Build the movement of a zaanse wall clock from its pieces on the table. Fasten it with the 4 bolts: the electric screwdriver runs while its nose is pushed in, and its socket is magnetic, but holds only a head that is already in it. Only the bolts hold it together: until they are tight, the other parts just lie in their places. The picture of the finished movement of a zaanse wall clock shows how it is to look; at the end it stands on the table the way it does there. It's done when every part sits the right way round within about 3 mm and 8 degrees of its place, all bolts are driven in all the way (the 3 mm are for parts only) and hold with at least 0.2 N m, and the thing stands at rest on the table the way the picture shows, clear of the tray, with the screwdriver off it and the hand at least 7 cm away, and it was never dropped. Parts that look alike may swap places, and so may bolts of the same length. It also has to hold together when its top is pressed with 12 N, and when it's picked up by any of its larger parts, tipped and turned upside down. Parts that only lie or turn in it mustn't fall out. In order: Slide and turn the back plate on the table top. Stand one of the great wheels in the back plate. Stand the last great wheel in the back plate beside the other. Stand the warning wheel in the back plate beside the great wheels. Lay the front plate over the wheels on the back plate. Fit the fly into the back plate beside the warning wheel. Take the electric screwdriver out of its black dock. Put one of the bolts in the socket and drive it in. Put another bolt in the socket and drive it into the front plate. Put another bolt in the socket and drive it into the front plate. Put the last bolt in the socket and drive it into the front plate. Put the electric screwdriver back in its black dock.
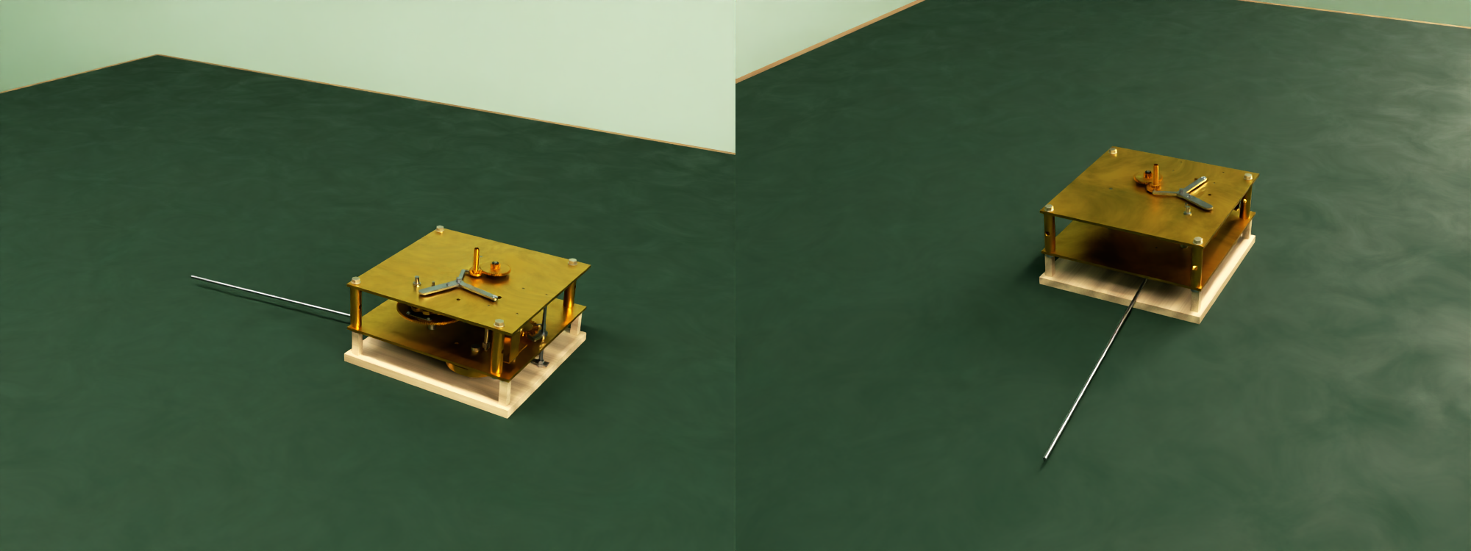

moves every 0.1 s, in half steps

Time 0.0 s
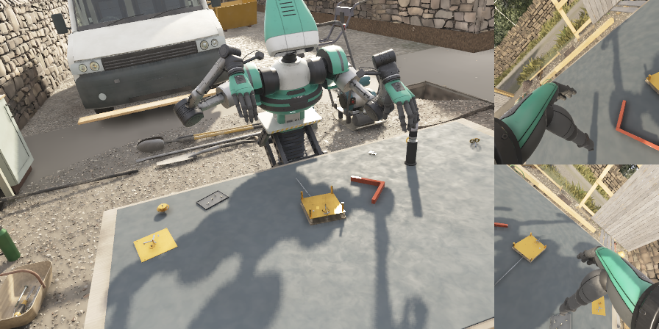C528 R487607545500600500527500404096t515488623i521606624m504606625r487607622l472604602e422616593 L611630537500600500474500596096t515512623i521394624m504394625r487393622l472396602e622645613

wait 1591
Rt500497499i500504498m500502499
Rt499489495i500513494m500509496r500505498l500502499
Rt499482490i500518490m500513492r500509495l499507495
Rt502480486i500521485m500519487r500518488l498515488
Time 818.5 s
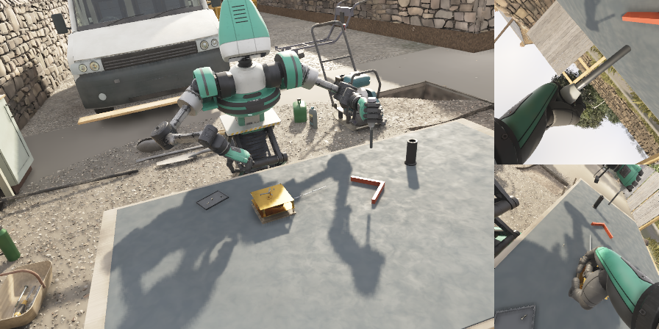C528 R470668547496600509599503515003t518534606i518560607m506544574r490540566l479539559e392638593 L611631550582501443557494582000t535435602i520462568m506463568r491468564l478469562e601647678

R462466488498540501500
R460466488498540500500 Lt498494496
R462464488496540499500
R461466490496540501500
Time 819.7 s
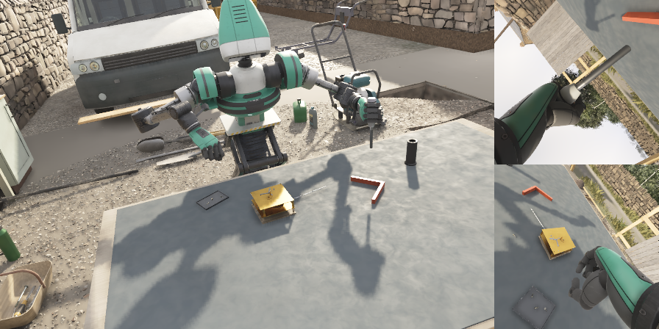C528 R447647539500600502575501434003t518534606i518560607m506544574r490540566l479539559e371623609 L611631550582501443557494582000t535435602i520462568m505463568r491468564l479469562e601647678

R465468491496536501500 Lm501494489
R469472492498532501500
R475478494498524501500
R483486496498516501500
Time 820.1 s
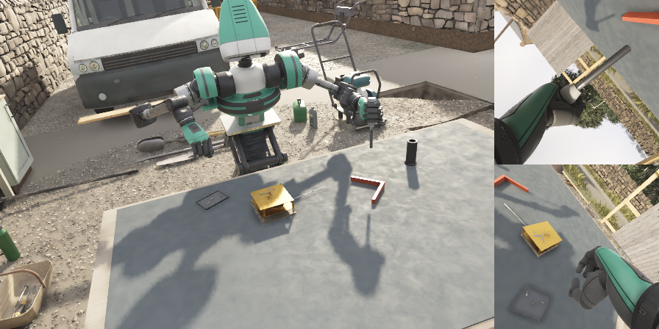C528 R441642538500600500560500420003t518534606i518560607m506544574r490540566l479539559e368619612 L611631551582501443557494582000t535435602i520462568m506463568r491468564l479469562e601647678

R490492498498510500500 Ll499490486
R494496499
Lm500494489
hold
hold
Li500494489
hold
hold
Lr499491489
Li501494489
Lm499494489
Lt499494496
Ll499490485
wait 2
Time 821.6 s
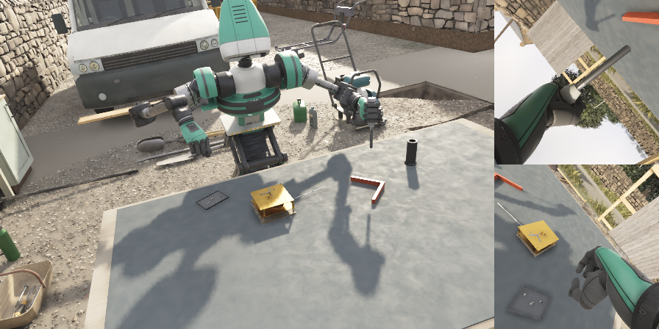C528 R440641537500600500558500419003t518534606i518560607m506544574r490540566l479539559e367618613 L611631550582501443557494582000t535435602i520462568m505463568r491468564l478469561e601647678

R500498502 Lm500494489
hold
hold
Li502494489
hold
hold
hold
Lm501494489
hold
hold
Li501494489
Ll500490486
hold
Lm500494489
hold
hold
Ll499490486
hold
hold
Lm499494489
hold
hold
Li500494489
hold
hold
Lm500494489
hold
Li501494489
hold
hold
hold
Lm501494489
hold
hold
hold
Li502494489
hold
Lt498495497
Lm500494489
hold
Li501494489
hold
hold
hold
Lm499494489
hold
hold
Lt499494496
hold
hold
hold
Lm500494489
hold
hold
hold
hold
hold
Li500494489m501494489
hold
hold
hold
hold
Li501494489
hold
Lm500494489
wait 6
Lm499494489
hold
hold
R502500500 Li502494489
R503502503500496500500 Ll500489487
R507504504502492500500
R515508508502486500500e503500495 Lm500494489
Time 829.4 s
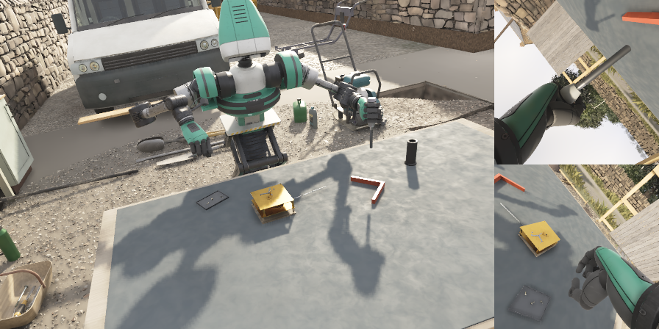C528 R441642538500600500560500420003t518534606i518560607m506544574r490540566l479539559e368619613 L611631551582501443557494582000t535435602i520462568m505463568r491468564l479469562e601647678

R522512510502480500500
R530516514502472500500 Li501494489
R533522515502466499500
R537524516502464499500 Ll499490486
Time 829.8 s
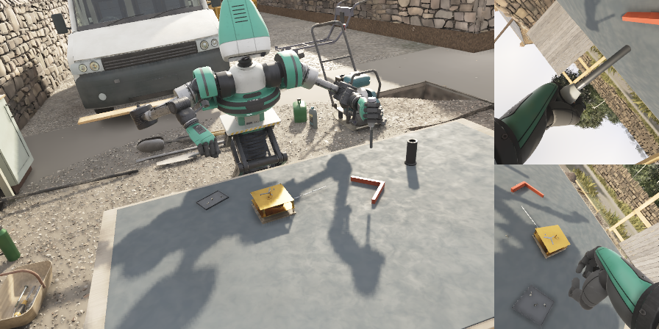C528 R446645540500600502574501432003t518534606i518560607m506544574r490540566l479539559e369621610 L611631551582501443557494582000t535435602i520462568m505463568r491468564l479469562e601647678

R540524514504464501500
R539526516504462501500
R539526516502462499500 Lm501494489
R537526516502462499500
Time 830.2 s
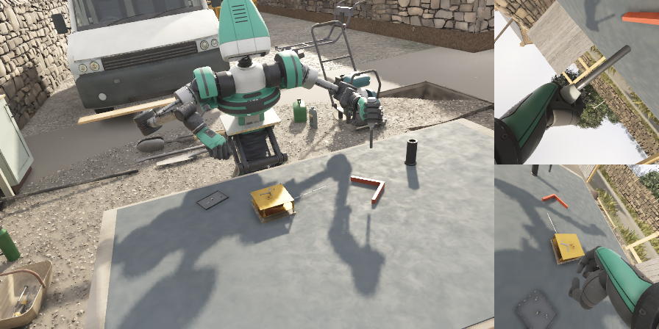C528 R454650544499600504589503454003t518534606i518560607m506544574r490540566l479539559e374626605 L611631550582501443557494582000t535435602i520462568m505463568r491468564l479469562e601647678

R537524516504462499500
R537522516504462501500
R539522516502462500500
R537524516502462500500
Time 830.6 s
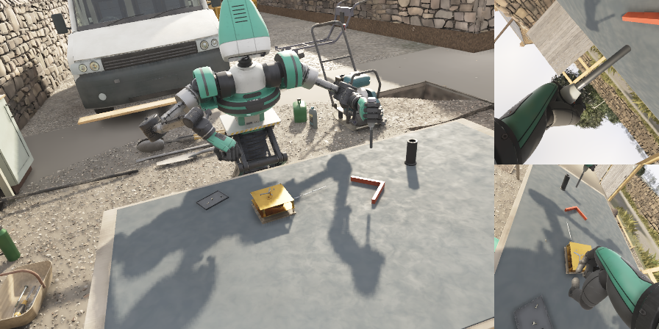C528 R462655547497600505598504480003t518534606i518560607m506544574r490540566l479539559e381631600 L611631550582501443557494582000t535435602i520462568m506463568r491468564l479469562e601647678

R537526518504462499500
R537524518504464499500 Lm500494489
R539522516504464499500
R539522516502462500500
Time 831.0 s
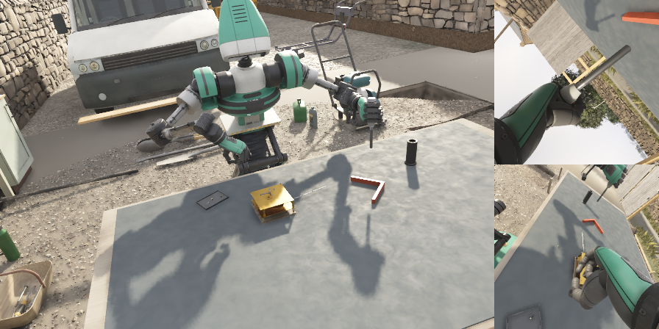C528 R470660550496600507600503506003t518534606i518560607m506544574r490540566l479539559e388636595 L611631550582501443557494582000t535435602i520462568m506463568r491468564l479469562e601647678

R539526516502462500500 Ll499490486
R538524514502462500500
R538524514504462499500 Li500494489
R539522516504462499500 Lm499494489
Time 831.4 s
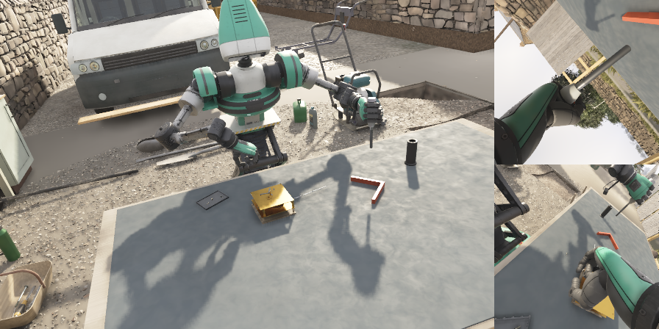C528 R478666553494599508594503533003t518534606i518560607m506544574r490540566l479539559e398639590 L611631551582501443557494582000t535435602i520462568m506463568r491468564l478469562e601647678

R539524518504462501500
R539522518502462500500e549502477
R539522518502462500500
R539522516502462499500 Li501494489
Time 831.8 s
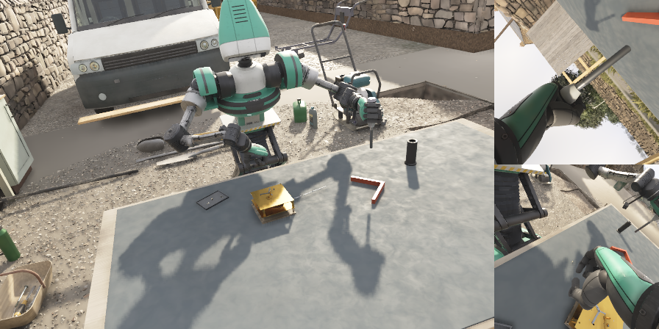C528 R486670557491599508582502558003t518534606i518560607m506544574r490540566l479539559e409640586 L611631550582502443557494582000t535435602i520462568m505463568r491468564l478469562e601647678

R539524516504464499500
R539524518504464501500
R537524518502462500500 Lm500494489
R537524516502462500500
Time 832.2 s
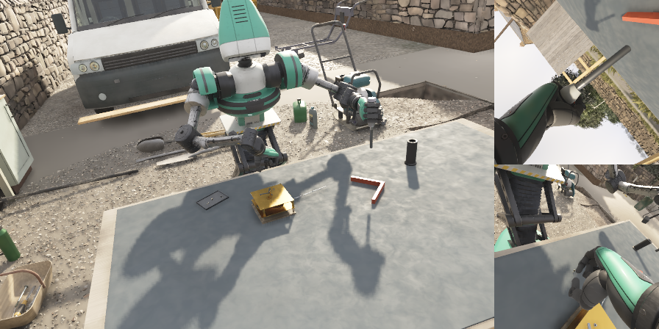C528 R494676560489599508564500577003t518534606i518560607m506544574r490540566l479539559e421641583 L611631551582501443557494582000t535435602i520462568m505463568r491468564l478469562e601647677

R537524516502462499500
R539524518504462499500e558488490
R538524520504464501500e556480490 Lm501494489
R537524518502466500500
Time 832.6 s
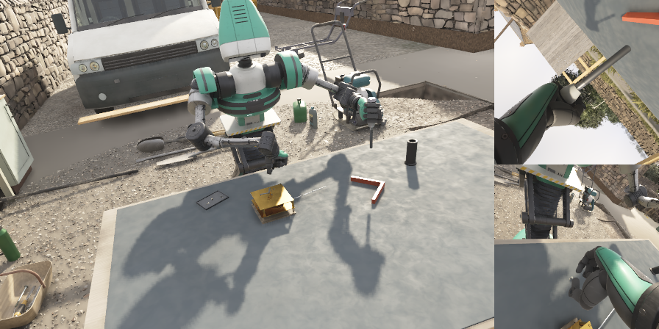C528 R501681564487599508541498591003t518534606i518560607m506544574r490540566l479539559e433639581 L611631550582502443557494582000t535435602i520462568m505463568r491468564l478469562e601647677

R533526517502468499500e554484499 Li502494489
R525532515502472499500e544484499
R518532511500480500500
R509532506500488500500e520494501
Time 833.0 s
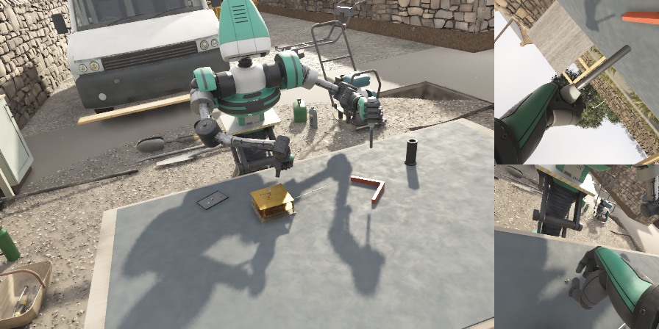C528 R507687566485599507522497597003t518534606i518560607m506544574r490540566l479539559e442637581 L611631551582501443557494582000t535435602i520462568m506463568r491468564l479469562e601647678

R503526505500492500500
R498520501 Li501494489m500494489l499490485
R497514503
R500506502
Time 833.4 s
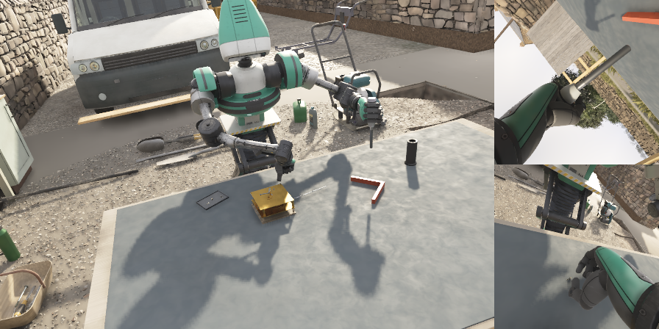C528 R507692567485599506519496598003t518534606i518560607m506544574r490540566l479539559e444637582 L611631551582501443557494582000t535435602i520462568m506463568r491468564l479469561e601647678

hold
R500500500
hold
Lm499494489
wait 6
Li500494489
Lm500493489l500490486
hold
hold
Li501494489
Lt498493496
hold
Lm501494489
Ll499490486
hold
hold
hold
hold
hold
Li502494489m500494489
Lt499494496
hold
hold
hold
Li501494489
hold
hold
Lm499494489
hold
Ll500490486
hold
hold
hold
hold
Lm500494489
hold
hold
hold
hold
Ll499490486
hold
Lm501494489
hold
Li500494489
hold
hold
hold
Li501494489
Lm500494488
Lt498494495
hold
hold
hold
hold
Lt499495497
Lm499494489
hold
hold
Lt499495497
Li502494489
Lt499495498
Lm500494489
Ll500489487
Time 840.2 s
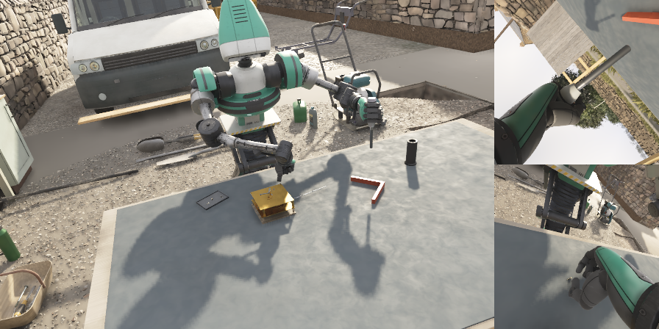C528 R507692567485599506519497598003t518534606i518560607m506544574r490540566l479539559e444637582 L611631550582501443557494582000t535435603i520462568m505463568r491468564l479469562e601647678

hold
Lt498494496
Li501494489
hold
hold
Lm501494489l499490486
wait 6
Lm500494489
hold
hold
hold
hold
Lt499494496
Lm499494489
Ll499490486
Li500494489
hold
hold
hold
hold
R500498500 Li501494489m500494489
R500498500500498500500
R502498500500496500500
R502498500500496500500
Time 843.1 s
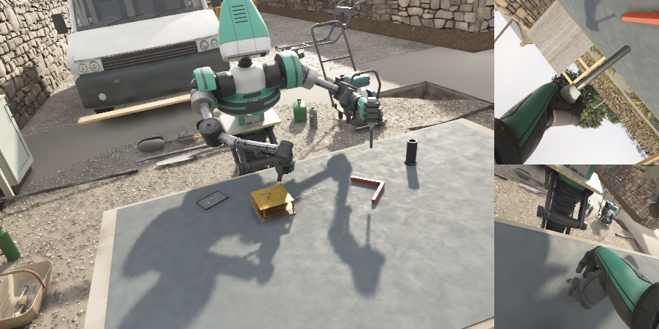C528 R507692567485599506517497598003t518534606i518560607m506544574r490540566l479539559e445637582 L611631550582501443557494582000t535435602i520462568m505463568r491468564l478469562e601647678

R500498500500496500500
Lm501494489
hold
R500500502
Li502494489
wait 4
Lt498494495m500494489
hold
Lt498494496i501494489
hold
Lm499494489
hold
hold
Lr499491490
hold
hold
Lt498494497
Li500494489
Lm500494489
hold
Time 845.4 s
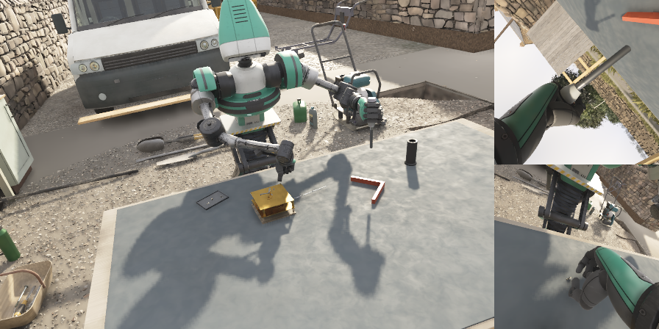C528 R507692567485599506516496599003t518534606i518560607m506544574r490540566l479539559e445637582 L611631550582501443557494582000t535435602i520462568m505463568r491468564l479469561e601647678

Lt499494496
Ll500490485
Li501494488
Lr499491489
Lm501494489
hold
hold
hold
Li502494489l499490486
hold
hold
hold
Lm500494489
hold
hold
Li501494489
hold
hold
Lm499494489
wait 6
Lm500494489
hold
hold
Ll500490486
Li500494489
hold
hold
Lm501494489
hold
Li501494489r500491490
hold
hold
Ll499490486
hold
Lm500494489
hold
Lt499493495
Li502494489r499491489
hold
Lt499494496
hold
Lm499494489
Li501494489
hold
hold
hold
hold
hold
Lm500494489
hold
hold
Lt498494497r498491490
Li500494489
hold
hold
hold
Lr499491489
Li501494489
Lm501494489
Lr500491490
Ll500489486
hold
Lt499494495
hold
Li502494489
Lm500494489
hold
Ll499490487
Lt498494497
Li501494489
Lr499491489
Lm499494489
hold
hold
hold
Lt499494496
hold
hold
Lm500494489
hold
hold
Ll499490486
Li500494489
hold
hold
hold
hold
Li501494489m501494489
hold
hold
hold
hold
Lr498491489
Lm500494489
hold
hold
hold
Li502494489r499491490
Lt498494496
hold
hold
Lm499494489r500491489
Lt498494497
Li501494489
Ll500490486
hold
hold
Lm500494489
hold
hold
Lt499494495l499490486
hold
Lr499491490
hold
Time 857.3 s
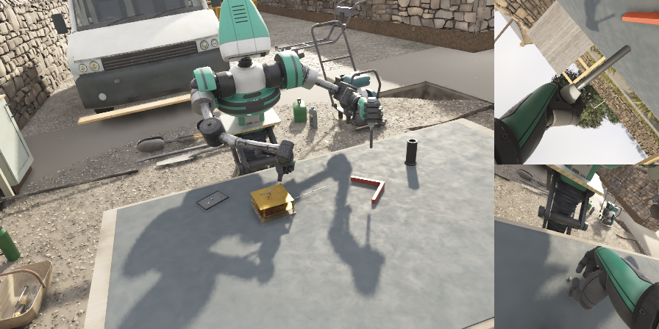C528 R507692567485599506516496599003t518534606i518560607m506544574r490540566l479539559e445637582 L611631550582501443557494582000t535435603i520462568m506463568r490468564l478469561e601647678

hold
hold
Lm501494489
hold
hold
Lt498495497
Li500494489
hold
Lm500494489
hold
hold
Li501494489
hold
hold
Lm499494489
hold
hold
hold
Lt499494497
hold
Li502494489r498491489
Lm500494489
hold
Lr499491489
hold
hold
Lm501494489
hold
Li501494489
Ll500490486
hold
Lr500491489
hold
Lm500494489
hold
Ll499490486
hold
hold
Lm499494489
hold
Lr499491490
Lt499493495
hold
Li500494489
hold
hold
Lm500494489
Lt499494496
hold
Li501494489
hold
hold
Lm501494489
hold
hold
hold
hold
Li501494489
Lt498494497r498491489
Lm500494488
hold
hold
hold
Li502494489r499491490
hold
Lt499494495m499494489
R500500500
Lr500491489
hold
hold
hold
Li501494489m500494489
hold
hold
Lt498495497
hold
Lr499491490
hold
hold
hold
Li500494489
Lm501494489
hold
hold
hold
hold
hold
Li501494489m500494489
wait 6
Li502494489
Lm499494489
Lt499494497
hold
hold
hold
Lr498491489
hold
Lm500494489
Li501494488
hold
Lr499491490
hold
hold
hold
Lr500491489
Lm501494489
hold
Lt499493495
Ll499490485
Li500494489
hold
Lm500494489
Lr499491490
Ll500490486
Li501494489
Lt498494496
hold
Lm499494489
hold
hold
hold
hold
Lt499494497
hold
Lm500494489l499490486
hold
hold
Li502494489
hold
hold
Lt498494495
Lm501494489
hold
Li501494489
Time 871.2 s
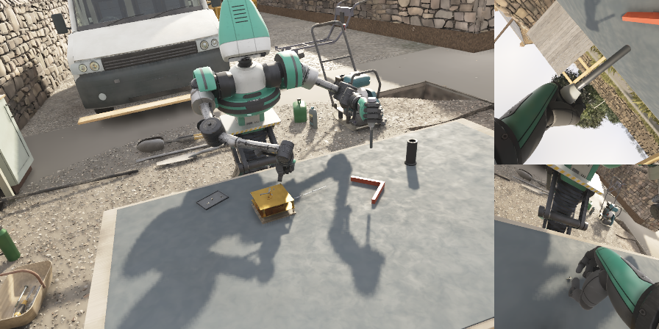C528 R507692567485599506516496599003t518534606i518560607m506544574r490540566l479539559e445637582 L611631550582501443557494582000t535434601i520462568m506463568r490468564l479469561e601647678

hold
hold
Lm500494489r498491490
hold
Lt499495497l500489487
hold
hold
Lr499491490
Lm499494489
Ll499490486
Li500494489
hold
Lr500491490
hold
hold
Lm500494489
Li501494489
hold
hold
Lt498494497
Lm501494489
hold
hold
Li502494489r499491490
hold
hold
hold
Lm500494488
hold
Lt499494496
Li501494489
Lm499494489
hold
hold
hold
hold
hold
hold
hold
Lm500494489
hold
Lr498491489
Li500494489
hold
hold
hold
Lr499491490
Lm501494489
hold
Li501494489
Lr500491489
hold
hold
hold
Li501494489
Lm500494489
hold
Lr499491490
hold
hold
Lm499494488
Lt498493496i502494489
hold
hold
hold
hold
Lt499493495
Lm500494489
Ll499490486
Li501494488
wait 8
Lm501494489
Li500494489
hold
Lt498494496
hold
Lm500494489
hold
hold
Li501494489
hold
hold
Ll500490486
Lm499494489
hold
Lr498491490
hold
Li502494489
hold
Lr499491490
Lm500494489
Ll499490486
hold
Lr500491490
hold
Lm501494489
Li501494489
hold
hold
hold
hold
Lm500494489
hold
hold
Lr499491490l500490486
Lt499495497
Lm499494488
hold
Li500494488
Ll499490486
hold
hold
hold
hold
Lm500494489
Li501494489
hold
hold
Lr498491489
hold
hold
Ll500490486
Lm501494489r499491490
Li502494489
hold
hold
hold
Lr500491490
Lm500494489l499490486
hold
hold
Li501494489
Lt498494496
hold
R500498500 Lm499494489
Lr499491490
R500498500500498500500
Li500494488
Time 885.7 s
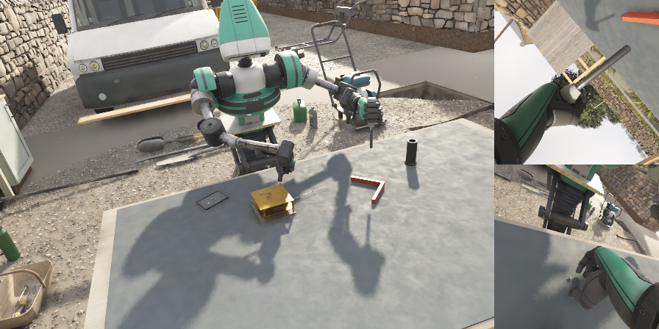C528 R508692567485599506515496599003t518534606i518560607m506544574r490540566l479539559e446636582 L611631550582501443557494582000t535435602i520462568m505463568r491468564l478469561e601647678

hold
hold
hold
Lt499495497
hold
Li501494489m500494489
Ll500490486
hold
hold
hold
hold
Lm501494489
hold
Li502494489r498491490
hold
Ll499490486
hold
Lm500494489
Lr499491490
hold
hold
Li501494489
hold
Lm499494489r500491489
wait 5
Li500494488
Lr499491490
Lm500494489
hold
hold
hold
hold
Li501494489
hold
hold
Lm501494488
hold
Ll500490486
hold
hold
Li502494489
Lm500494489
hold
Lt498494497
hold
hold
Li501494489
Lm499494489
hold
Lt499494496
hold
Ll499490486
Lt498493495
hold
hold
Li500494488m500494489
Lr498491490
hold
Lt499494496
hold
hold
Li501494489r499491490
hold
Lm501494489
Lr500490490
hold
hold
Li502494489
hold
hold
Lr499491490
Lm500494488
hold
hold
Li501494488m499494489
Ll500490486
hold
hold
hold
Li500494489
hold
hold
hold
Lt499494497
Lm500494489
hold
Li501494488r498491489
Ll499490486
hold
hold
R500500502 Lt498494495m501494489
Lr499491490
Li502494489
hold
hold
Lr500491490
Lt499494497
hold
Lm500494488
Li501494489
hold
Lm499494489
hold
hold
hold
Lr499491490
hold
Li500494488
hold
hold
hold
Lm500494489
hold
hold
Li501494489
hold
hold
Lt499494495
hold
Lm501494488r498491490
hold
hold
Lt498494497l500489487
Lr499491490
Li502494489
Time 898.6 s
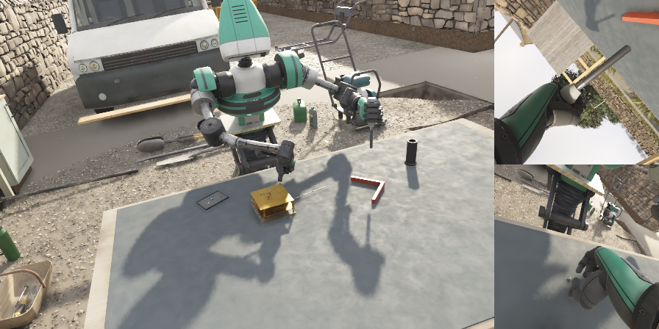C528 R508692567485599506515496599003t518534606i518560607m506544574r490540566l479539559e446637582 L611631550582501443557494582000t535435603i520462568m506463568r490468564l479469562e601647678

Lt499494497m500494489
hold
Ll499490486
hold
Lr500491490
hold
Lt498494495i501494488
Lm499494489
hold
hold
hold
hold
Lr499491490
hold
hold
Lt499494497i500494489m500494489
hold
hold
hold
hold
hold
Li501494488
hold
hold
hold
Lm501494488
hold
Lr498491490
Lt498494496
hold
hold
Li502494489m500494489
Lr499491490
hold
hold
hold
hold
Lr500491490
Li501494488m499494489
hold
hold
Lt499494496
hold
hold
hold
hold
hold
Lm500494489
hold
Lr499491489
hold
Li500494489
hold
hold
hold
hold
Lm501494488r499491490
Li501494488
hold
hold
hold
hold
Lm500494489
hold
hold
R500500500 Lt498495497
hold
Li502494489
Lm499494489
hold
hold
hold
hold
hold
Li501494488
Lt499494496
Lm500494489l499490486
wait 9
Lm501494489
hold
Li500494489
hold
hold
hold
Lm500494488
hold
hold
Li501494488
hold
hold
Lm499494489l500490486
hold
hold
hold
hold
hold
hold
Li502494489
Lm500494489l499490486
hold
hold
hold
hold
Li501494489
hold
hold
Lm501494489
hold
hold
hold
Ll500490486
hold
Lm500494489
Li500494488
hold
hold
Lm499494489
hold
hold
Ll499490486
hold
Li501494489l500490486
hold
Ll499490486
Lm500494488l499490486
hold
hold
hold
Li502494488
hold
hold
Lm501494489
hold
hold
hold
Li501494489
Lm500494489l500490486
hold
hold
hold
hold
Lm499494489
Li500494488
hold
Ll499490486
hold
Lr499490491l500490486
hold
hold
Ll499490486
Li501494489m500494488
Lt499493496
Lr499491490
hold
hold
R500498502
Li502494488m501494489
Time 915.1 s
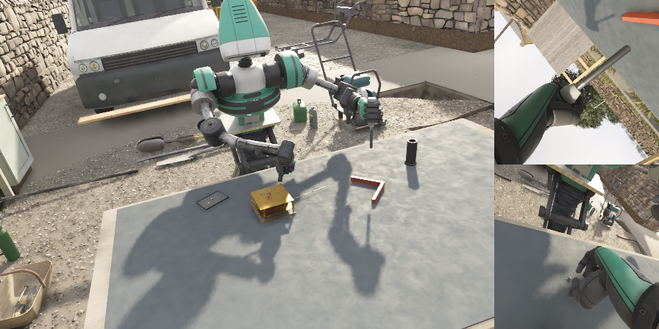C528 R508692567485599506515496599003t518534606i518560607m506544574r490540566l479539559e446637582 L611631550582501443557494582000t535435602i520462568m505463568r491468564l478469561e601647678

R500498502499500498500
R500500500
hold
hold
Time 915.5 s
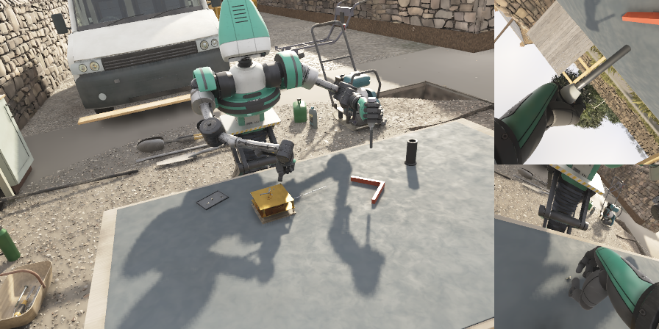C528 R508692567486599505515497599003t518534606i518560607m506544574r490540566l479539559e445637582 L611631550582501443557494582000t536435602i520462568m506463568r491468564l478469561e601647678

hold
Lr499491489
Li501494488m500494488
hold
Lt498494496
Lm499494489
hold
hold
hold
Ll500489487
Li500494488
hold
hold
hold
Lm500494488l499490486
hold
Li501494488
hold
hold
Ll500491487
Lm501494489
Lt498494495
Li502494488
hold
hold
hold
Lt499495497
Lm500494489
hold
hold
Li501494489
Lm499494488
Lt498495497
Lr499491490
Lt499495498
hold
hold
hold
hold
Lm500494489
Lt498494496i500494488
hold
hold
hold
hold
Li501494488
Lt499494496
hold
hold
Lm501494488
hold
hold
hold
hold
Li502494488
hold
Lm500494489
hold
hold
hold
hold
Li501494488m499494489
hold
Lt499493495
Lr500490490
hold
hold
hold
Lt498494496
Li500494488r499491490
Lm500494488
hold
hold
hold
Lt499494497
Lr499491490
Li501494488
hold
Lm501494489
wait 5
Li502494488m500494488
hold
Lt498494495
hold
Lr498491490
Lm499494489
Li501494489
hold
Lt499494497
Lr499491490
hold
hold
hold
Lm500494488r500491489
hold
hold
hold
Li500494488l499492486
hold
hold
Ll500491487
Lm501494489
hold
Li501494488r499491490
hold
Ll500491487
Lm500494489
hold
Lt498494496
hold
hold
hold
Lm499494489
hold
hold
hold
hold
Li502494488r498490490
hold
hold
Lm500494488
Ll501491487
Lr499490490
hold
Li501494488
hold
Ll500491487
hold
Lt499495497m501494489
Lr500491490
hold
hold
hold
hold
Lm500494489
Lr499491490
hold
hold
hold
Lm499494489l499491487
hold
hold
Lt499494496i500494488
hold
hold
hold
hold
Lm500494488r498491490
Li501494488
Ll500491488
hold
Lr499491490
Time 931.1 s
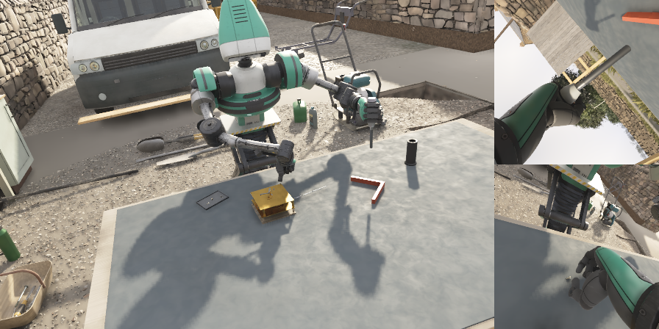C528 R508692567486599505515497599003t518534606i518560607m506544574r490540566l479539559e445637582 L611631550582501443557494582000t535435602i520462568m506463568r490468564l478469561e601647678

Ll500491487
hold
hold
Lm501494489
Lt498495497r500491490
hold
Li502494488
hold
hold
hold
Lm500494488l500491487
Lr499491489
hold
Li501494488
Lt499494496m499494489
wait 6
Li500494488
Lm500494488
hold
hold
hold
hold
hold
Li501494488r498491490
hold
hold
hold
Lm501494489
Lr499491490
hold
Ll500492486
hold
Li502494488r500490490
hold
Lm500494489
hold
hold
hold
Li501494489
Lt498494497m499494488r499491490
hold
hold
hold
Ll501491487
hold
Li500494488r498491490
Lt498494495
hold
Lm500494489
hold
Lt499494497r499491490l500491487
Li501494488
hold
hold
Lt499494496m501494489r500491490
hold
hold
Li502494488
hold
hold
hold
Ll499492487
Lm500494488
hold
Li501494488r499491490
Lm499494489l500491487
hold
hold
hold
hold
hold
Li500494488
hold
hold
hold
Lm500494488
hold
Lr498491490
Li501494488
Ll501491487
hold
Lm501494489r499491490
hold
hold
hold
Ll500491487
Lr500491490
Li502494488
Lt499494495m500494489
hold
hold
hold
Lt498494497
Lr499491490
Li501494489m499494488
hold
hold
Ll499492488
Lt498494496
Ll500491488
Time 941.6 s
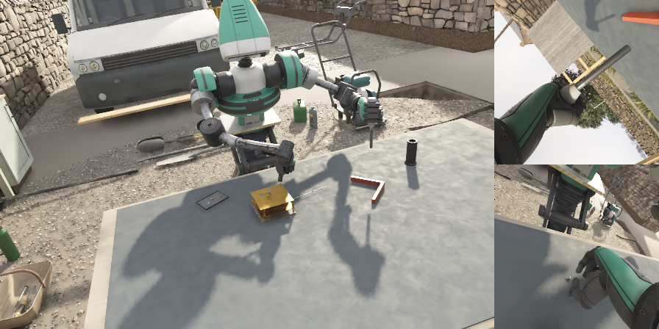C528 R508692567486599505515497599003t518534606i518560607m506544574r490540566l479539559e445637582 L611631550582501443557494582000t535435602i520462568m505463568r491468564l478469561e601647678

hold
Li500494488
hold
hold
Lm500494489
Lt499495497l500492487
Li501494488
hold
Lr498491490
hold
hold
Lm501494488
Lr499491490
hold
hold
Li502494488
hold
Lr500491490
Lm500494489
hold
hold
Li501494488
hold
hold
Lm499494489
hold
Lr499491490
hold
hold
hold
hold
Li500494488l501491487
hold
Lm500494488
hold
hold
Li501494488
Ll500492487
hold
Lr498491490
Lm501494489
hold
hold
hold
Lr499491490
hold
Li502494488
Lm500494488
Lr500491490
hold
hold
hold
Li501494488
hold
Lt499494496m499494489
hold
hold
Lr499491489
hold
hold
hold
hold
Li500494488
Lm500494489l500492486
hold
Lr499491490
hold
hold
Li501494488
hold
Lm501494489
hold
Ll500491487
Lt499494497
hold
hold
hold
Lm500494488
hold
hold
hold
hold
Lt498493495i502494488m499494489
hold
hold
Lr499490491
hold
Li501494488
hold
hold
Lm500494488
hold
Lr499491490
hold
hold
hold
Lt498494496
Lm501494489
hold
hold
Lt499494496
hold
Ll501491487
Li500494488m500494489
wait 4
Li501494488m499494489
Ll500491488
Lr499491489
hold
Lt498495497
hold
hold
Lm500494488
hold
hold
Ll500492487
hold
Li502494488
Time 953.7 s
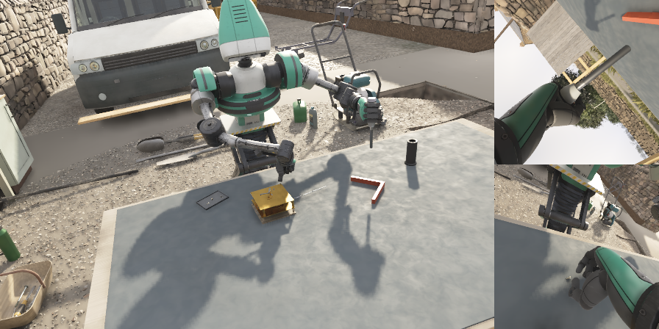C528 R508692567486599505515497599003t518534606i518560607m506544574r490540566l479539559e445637582 L611631550582501443557494582000t535435603i520462568m506463568r491468564l478469561e601647678

Lm501494489
Lr499491490l499489487
hold
hold
hold
Li501494488
Lt499494497
Lm500494488
hold
Lt499494496
hold
hold
Lm499494489
hold
Lt498494495
Ll499489486
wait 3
R498500501 Lt499495497i500494488r499490490
Lm500494488
hold
